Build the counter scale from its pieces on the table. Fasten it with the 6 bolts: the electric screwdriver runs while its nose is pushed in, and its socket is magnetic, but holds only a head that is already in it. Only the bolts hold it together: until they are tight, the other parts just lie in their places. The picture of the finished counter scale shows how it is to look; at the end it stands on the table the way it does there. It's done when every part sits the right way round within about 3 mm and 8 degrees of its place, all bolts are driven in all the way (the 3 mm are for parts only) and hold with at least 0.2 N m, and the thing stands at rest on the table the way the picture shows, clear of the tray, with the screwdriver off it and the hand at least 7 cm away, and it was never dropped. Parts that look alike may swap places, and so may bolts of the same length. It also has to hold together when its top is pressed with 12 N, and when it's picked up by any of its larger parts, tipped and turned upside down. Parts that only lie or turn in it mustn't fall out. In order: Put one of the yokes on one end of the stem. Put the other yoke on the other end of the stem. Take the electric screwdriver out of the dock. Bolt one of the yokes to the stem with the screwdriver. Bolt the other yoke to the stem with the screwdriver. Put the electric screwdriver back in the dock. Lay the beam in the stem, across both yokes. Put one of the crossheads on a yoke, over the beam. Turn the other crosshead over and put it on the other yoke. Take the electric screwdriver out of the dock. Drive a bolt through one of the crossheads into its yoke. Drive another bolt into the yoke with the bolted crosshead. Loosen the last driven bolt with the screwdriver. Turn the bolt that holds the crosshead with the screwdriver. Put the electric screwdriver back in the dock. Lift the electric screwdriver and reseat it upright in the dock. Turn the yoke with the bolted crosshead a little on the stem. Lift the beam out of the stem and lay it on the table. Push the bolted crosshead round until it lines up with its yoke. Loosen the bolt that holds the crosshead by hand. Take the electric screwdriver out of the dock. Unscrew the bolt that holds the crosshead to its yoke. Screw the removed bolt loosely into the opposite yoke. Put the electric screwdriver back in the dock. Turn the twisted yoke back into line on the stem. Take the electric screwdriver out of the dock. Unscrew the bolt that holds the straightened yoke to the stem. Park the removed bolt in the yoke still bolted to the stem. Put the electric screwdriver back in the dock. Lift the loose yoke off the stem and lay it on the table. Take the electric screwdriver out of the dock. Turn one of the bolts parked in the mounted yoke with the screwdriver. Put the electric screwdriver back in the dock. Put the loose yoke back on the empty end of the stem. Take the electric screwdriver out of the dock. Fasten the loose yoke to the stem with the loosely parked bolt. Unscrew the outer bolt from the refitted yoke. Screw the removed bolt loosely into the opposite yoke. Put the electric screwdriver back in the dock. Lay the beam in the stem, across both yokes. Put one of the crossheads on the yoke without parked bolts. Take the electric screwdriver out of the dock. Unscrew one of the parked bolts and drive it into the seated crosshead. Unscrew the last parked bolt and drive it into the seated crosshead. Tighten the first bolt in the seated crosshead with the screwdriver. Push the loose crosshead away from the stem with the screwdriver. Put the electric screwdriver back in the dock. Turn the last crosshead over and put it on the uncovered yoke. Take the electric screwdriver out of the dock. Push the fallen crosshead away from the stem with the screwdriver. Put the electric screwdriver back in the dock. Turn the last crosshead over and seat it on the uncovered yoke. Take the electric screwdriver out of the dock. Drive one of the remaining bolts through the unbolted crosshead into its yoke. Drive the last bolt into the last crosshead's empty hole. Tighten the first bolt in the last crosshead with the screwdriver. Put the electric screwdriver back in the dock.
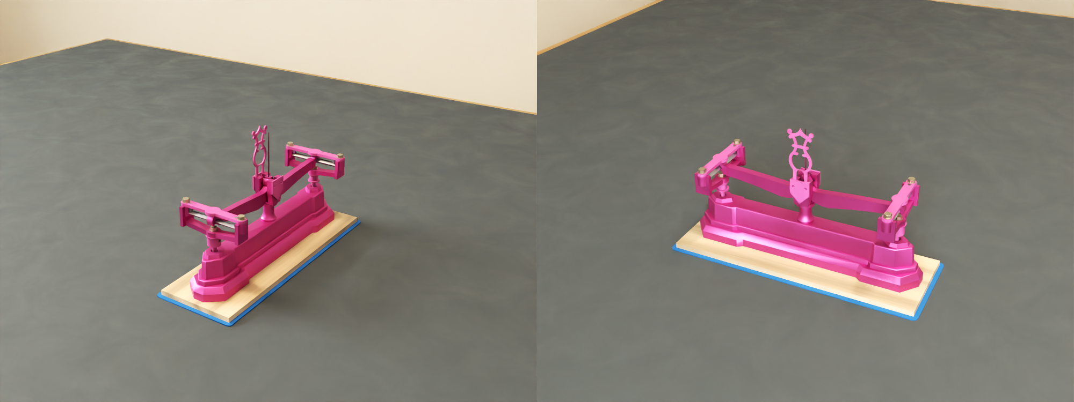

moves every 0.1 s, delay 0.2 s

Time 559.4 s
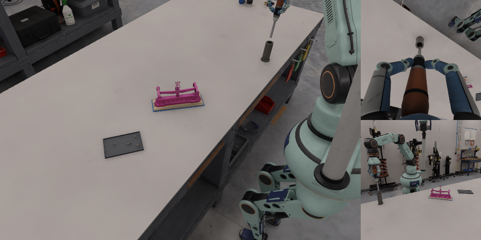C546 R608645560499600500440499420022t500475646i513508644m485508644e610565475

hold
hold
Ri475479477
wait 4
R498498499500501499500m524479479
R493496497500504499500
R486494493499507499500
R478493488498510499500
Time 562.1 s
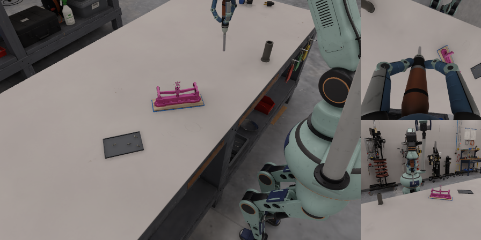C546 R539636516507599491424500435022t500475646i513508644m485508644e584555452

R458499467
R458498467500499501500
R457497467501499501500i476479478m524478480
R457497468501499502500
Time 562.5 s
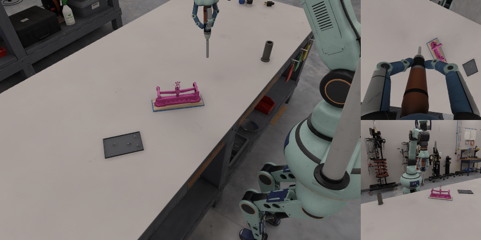C546 R518636500507599492427500432022t500475646i513508644m485508644e575557446

R456497467
R457498467501501502500
R457499467502502502500
R457499467502503502500
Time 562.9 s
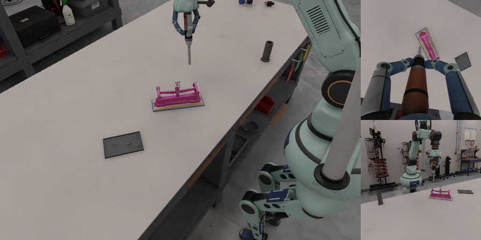C546 R499635485506600494427500431022t500475646i513508644m485508644e567560441

R458500467501505503500
R459502468501507503500
R462503470502510502500
R467504473502513501500
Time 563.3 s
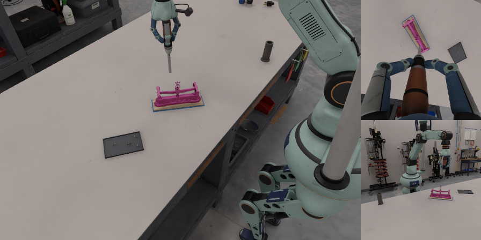C546 R482635472503600497424500435022t500475646i513508644m485508644e559565438

R475505479502513501500
R483504487501510501500
R491502493500507501500
Ri476480479m523478480
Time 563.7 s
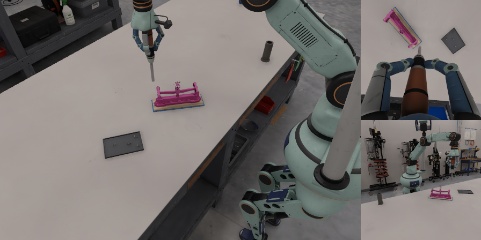C546 R468637460502600500414501449022t500475646i513508644m485508644e550573433

hold
hold
hold
hold
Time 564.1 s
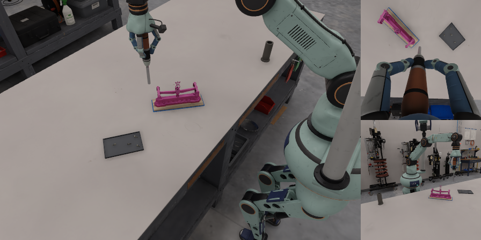C546 R465638459501600499411500455022t500475646i513508644m485508644e548575433

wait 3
B500503500
Ri477480479 B500508500
R499500499 B500513500
R499500498501500500500 B500518500
B499522500
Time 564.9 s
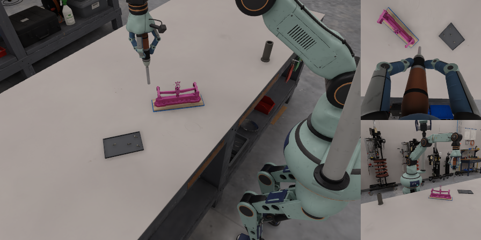C546 R464638457501600499411500455022t500475646i513508644m485508644e546575430

B499526500
B500530500
B500533500
B499534500
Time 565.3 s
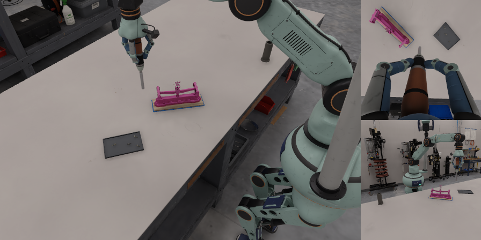C546 R459638450501600500411501455022t500475646i513508644m485508644e542575424

B499535500
B500536500
B500536500
B499535500
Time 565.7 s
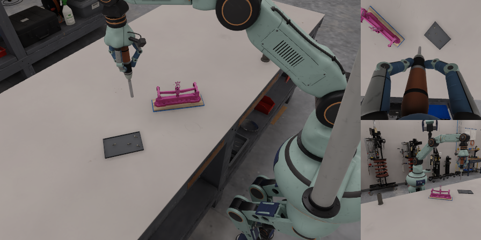C546 R450638437501600500411501455022t500475646i513508644m485508644e533575412

B499533500
B500531500
B500528500
Ri477480480 B500524500
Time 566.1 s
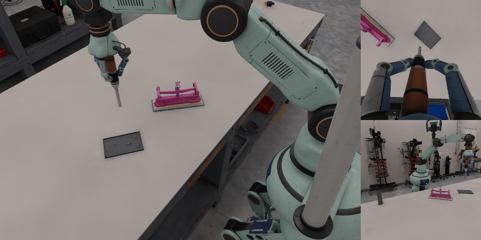C546 R441638425501600500411501455022t500475646i513508644m485508644e524575399

Rm523477480 B499519500
B499515500
B500511499
R500499501 B500506499
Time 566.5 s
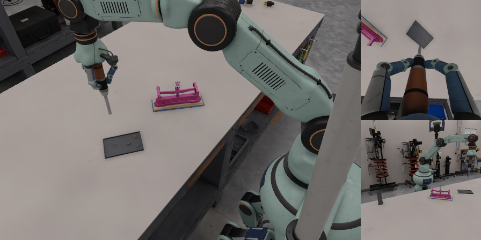C546 R434638415501600500411501455022t500475646i513508644m485507644e517575389

hold
Ri478480480
hold
hold
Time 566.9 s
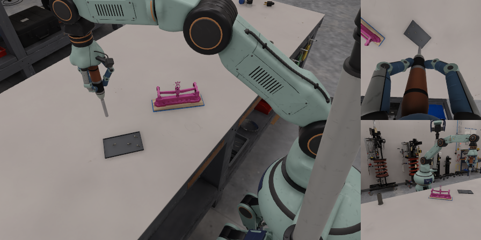C546 R433638414501600500411501455022t500475646i513508644m485507644e516575388

hold
hold
hold
hold
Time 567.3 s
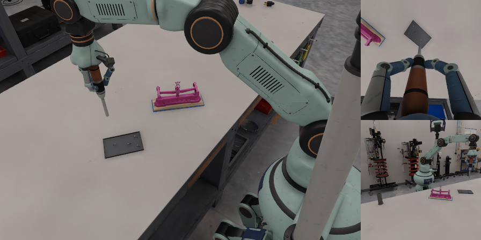C546 R433638414501600500411501455022t500475646i513508644m485507644e516575388

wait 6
R500503500t499531482
R500508500t499531482
R500517499t499531482
R500526499t499531482
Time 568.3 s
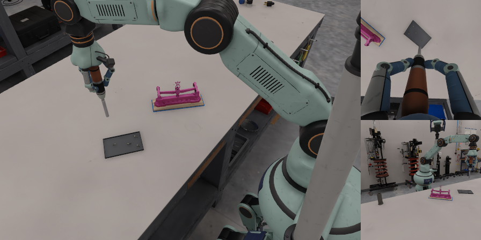C546 R433640414500600500411501455022t500475646i513508644m485507644e516575388

R500535499t499531482
R500540499t499531482
R501539499500499499500t499531482
R502534499t499531482
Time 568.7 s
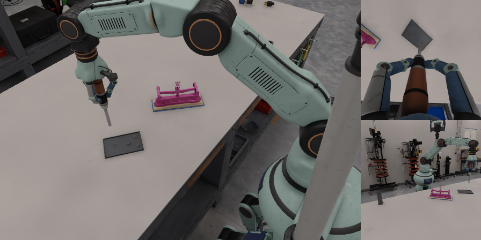C546 R433652413501600500411501455022t500475646i513508644m485507644e515576388

R502525499t499531482
R501516498t499531482i479480481
R500508498t499531482
Rt499531482m522477480
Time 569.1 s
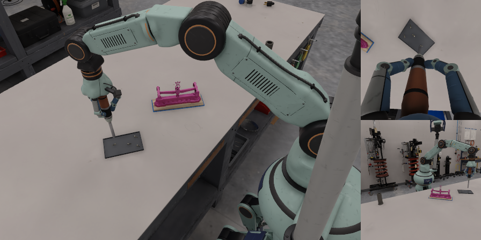C546 R434666413502600500411502454022t500475646i513508644m485507644e513580389

Rt499531482
R501499500500500501500t499531482
Rt499531482
Rt499531482
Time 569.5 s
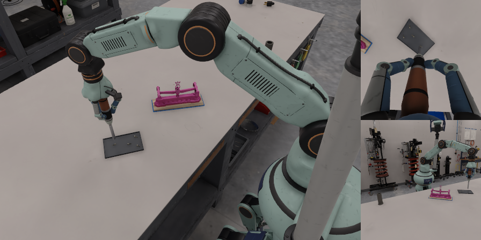C546 R434668413501600500411501454022t500475646i513508644m485507644e513580389

Rt499531482
Rt499531482
Rt499531482
Rt499531482
Rt499531482
Rt499531482
Rt499531482
Rt499531482
Rt499531482
Rt499531482
Rt499531482
Rt499531482
Rt499531482
Rt499531482
Rt499531482
Rt499531482
Rt499531482
Rt499531482
Rt499531482
Rt499531482
Rt499531482i480479481
Rt499531482
Rt499531482
Rt499531482
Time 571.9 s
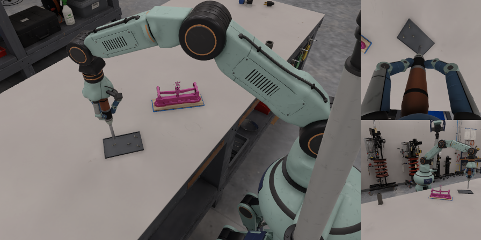C546 R434668413501600500411501454022t500475646i514507644m485507644e513579389

Rt499531482
Rt499531482
Rt499531482
R502498501500501500500t499531482
R504498501500502500500t499531482i480480482
R509498501500503500500t499531482
R515497501500504500500t499531482
R519498501500505499500t499531482
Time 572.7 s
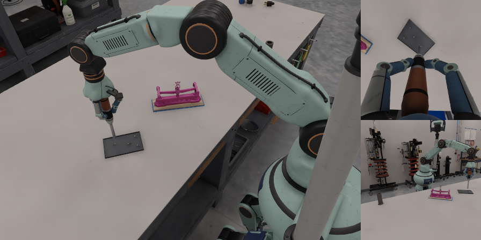C546 R435667413501600500410501456022t500475646i514507644m485507644e515577389

R520499502500506499500t499531482
R517500502500505500500t499531482
R512500500500504500500t499531482
R506499500t499531482
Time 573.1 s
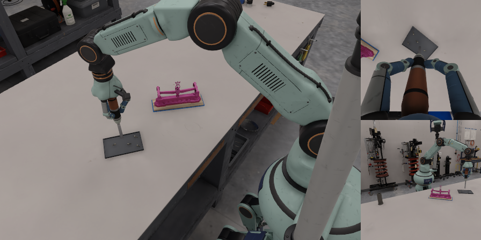C546 R443667414501600500407501463022t500475646i514507644m485507644e520571389

Rt499531482
R500499500t499531482
Rt499531482
Rt499531482
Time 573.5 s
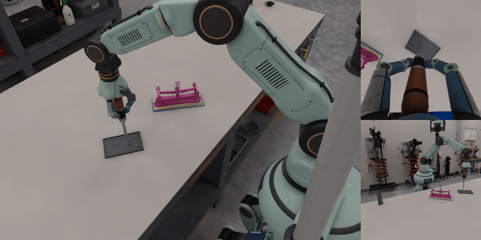C546 R445667414501600500406501465022t500475646i514507644m485507644e521570389

Rt499531482
Rt499531482
Rt499531482
Rt499531482
Rt499531482
Rt499531482
Rt499531482m522476480
Rt499531482
Rt499531482
Rt499531482
Rt499531482
Rt499531482
Rt499531482
Rt499531482
Rt499531482
Rt499531482
Rt499531482
Rt499531482
Rt499531482
Rt499531482
Rt499531482
Rt499531482
Rt499532482
Rt499532482
Rt499531482
Rt499531482
Rt499531482
Rt499532482
Rt499532482
Rt499531482
Rt499531482
R498499500t499532482
R494498500500499500500t499532482i481480483m522477480
R488497499500498500500t499532482
R483498498500497500500t499531482
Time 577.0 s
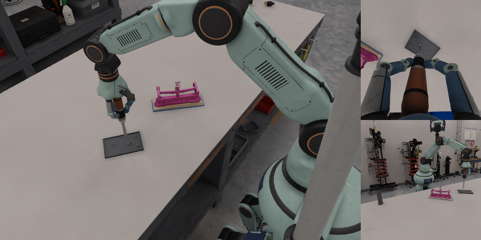C546 R444667414501600500406501465022t500475646i514507644m485507644e520571389

R480499498500496500500t499531482
R480500499500496500500t499532482
R484500500t499532482
R489500500500498501500t499532482
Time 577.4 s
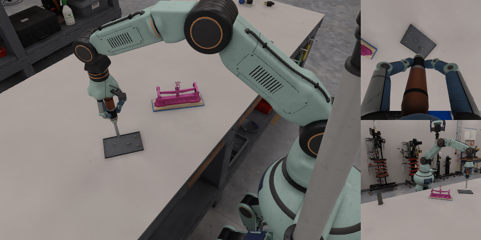C546 R436667413501600500408501460022t500475646i514507644m485507644e515578389

R495500500t499531482
Rt499531482
Rt499532482
Rt499532482
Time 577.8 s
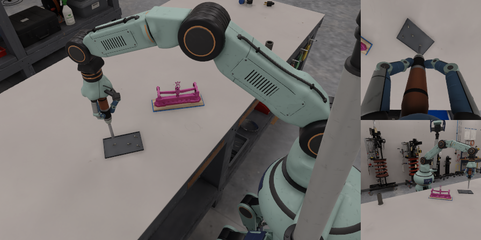C546 R433667413501600500409500458022t500475646i514507644m485507644e513580389

Rt499532482
Rt499532482
Rt499532482
Rt499532482
Rt499532482
Rt499532482
Rt499532482
Rt499532482
Rt499532482
Rt499532482
Rt499532482
Rt499532482
Rt499532482
Rt499532482
Rt499532482
Rt499532482
Rt499532482
Rt499532482
Rt499532481
Rt499532481
Rt499532482
Rt499532482
Rt499532482
Rt499532481
Rt499532481
Rt499532481
R500501500t499532482
R500506500t499532482
R500511500t499532481
R500514500t499532481
R500515501t499532481
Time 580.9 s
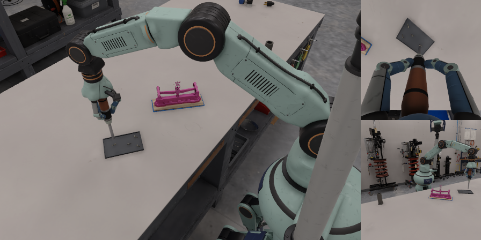C546 R433668413500600500409500458022t500475646i514507644m485507644e513581389

R500511501t499532481
R500507500t499532481
R501504499t499532481
R501502500t499532481
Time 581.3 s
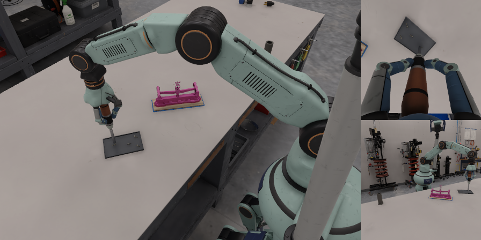C546 R433675413500600500409500458022t500475646i514507644m485507644e511583390

R500501500t499532481
R500501500t499532481
Rt499532481
Rt499532481
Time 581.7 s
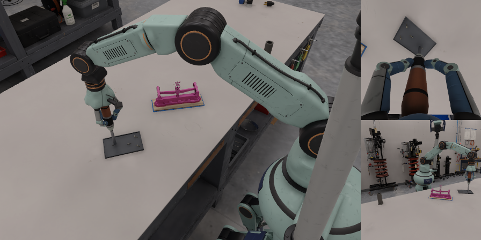C546 R433676413500600500409500458022t500475646i514507644m485507644e511583390

Rt499532481
Rt499532481
Rt499532481
Rt499532481
Rt499532481
Rt499532481
R499500500500504500500t499532481
R498500501500508500500t499532481
R497500502500517500500t499532481
R495500503500527500500t499532481
R493500504500532500500t499532481
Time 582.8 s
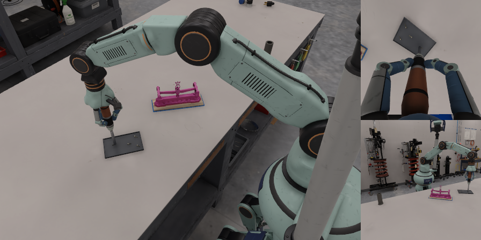C546 R432676413501600500406501467022t500475646i514507644m485507644e510584390

R493500504500533500500t499532481
R494500504500533500500t499532481
R494500504500534500500t499532481
R494500504500534500500t499532481
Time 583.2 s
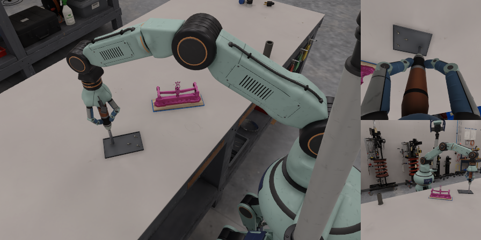C546 R430676415501600500400501508022t500475646i514507644m485507644e509588390

R495500505500533501500t499532481
R495500505500533501500t499532481
R495500504500533500500t499532481
R494500503500528500500t499532481
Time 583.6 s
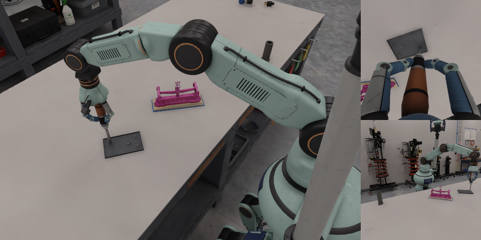C546 R427676417501600499421501562022t500475646i514507644m485507644e507592392

R493500502500522500500t499532481
R493500502500514500500t499532481
R492499501t499532481
R493499501t499532481
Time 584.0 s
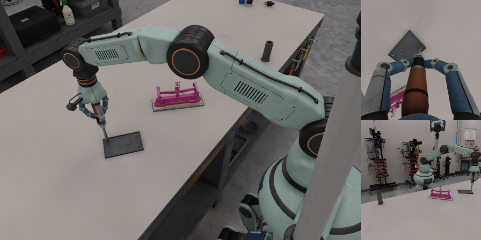C546 R425676418501600499451502587022t500475646i514507644m485507644e505597392

R494500501t499532481m523477479
R497499502t499532481
R498498502t499532481
R500497500t499532481
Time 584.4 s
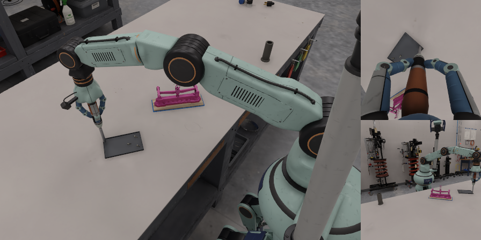C546 R422676418501600499453501588022t500475646i514507644m485507644e504602392

R501494499t499532481
R503487498500500501500t499532481
R504481497t499532481
R504481497t499532481
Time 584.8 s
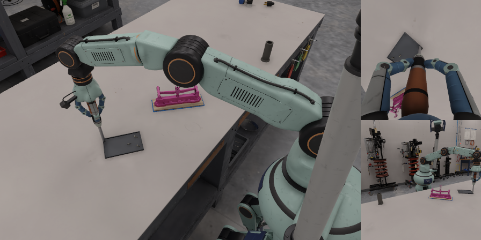C546 R422674419501600499452501588022t500475646i514507644m485507644e504600392

R503486498t499532481
R502492499t499532481
Rt499532481
Rt499532481
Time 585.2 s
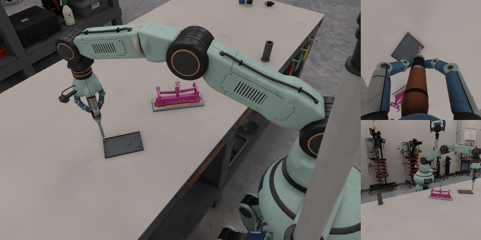C546 R423668418500600499452501588022t500475646i514507644m485507644e506595391

R500499500t499532481
Rt499532481
Rt499532481
Rt499532481
Rt499532481
Rt499532481
Rt499532481
Rt499532481
Rt499532481
Rt499532481
Rt499532481
Rt499532481
Rt499532481
Rt499532481
Rt499532481
Rt499532481i481481483
Rt499532481
Rt499532481
Rt499532481
Rt499532481
Rt499532481
Rt499532481
Rt499532481
Rt499532481
Rt499532481
Rt499532481
Rt499532481
Rt499532481
Rt499532481
Rt499532481
Rt499532481
Rt499532481
R500499498501498499500t499532481
R499499494503495498500t499532481
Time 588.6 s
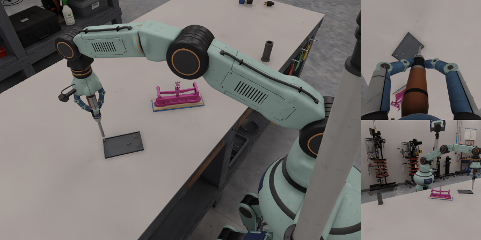C546 R423668418500600499452501588022t500475646i514507644m485507644e506595391

R497499489507490497500t499532481
R497499483511485496500t499532481
R497500478514480494500t499532481
R496501474516476492500t499532481
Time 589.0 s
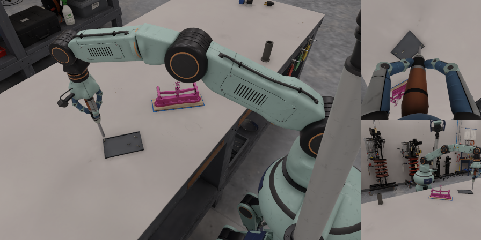C546 R423668413504599509440495580022t500475646i514507644m485507644e504595386

R496504472517474490500t499532481
R497506472518473490500t499532481
R499508473517473489500t499532481
R502510474517473487500t499532481
